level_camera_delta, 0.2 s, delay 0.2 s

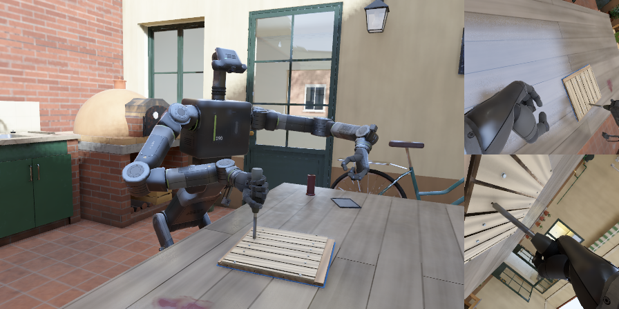R 78 277 993, -4 10 -99, 99 14 -3, 0, tips 36 64 102, 20 36 69, 5 35 70, -9 31 65, -22 30 62. L 446 247 1324, -88 38 -28, -48 -69 54, 4, tips 17 -33 107, 18 -61 108, 6 -43 74, -10 -40 66, -21 -39 60. Base. Camera 1198, 0 14 99, 100 -3 0

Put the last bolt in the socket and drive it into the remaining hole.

R500506500501500500500t499502499i502510487m500508488r498512489l499511485 L500500500500500500501t500500500i500500500m500500500r500500500l500500500 B500500500
